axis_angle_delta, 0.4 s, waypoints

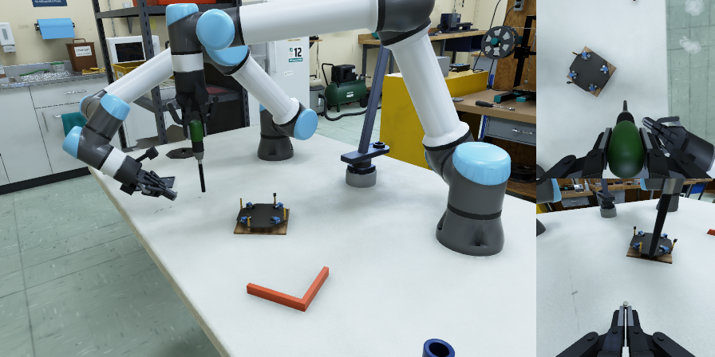R 608 -165 839, -70 32 -64, 42 91 -1, 2. L 534 -80 1032, 0 0 -100, 100 -9 0, 36. Camera 917 860 1295, -50 -78 -38, -83 55 -5

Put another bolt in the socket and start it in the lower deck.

right position: -0.1 2.2 -0.8; rotation: 0.26 0.31 -0.91 15.6; gripper: 0.0
left position: 0.0 0.0 0.1; gripper: 2.6
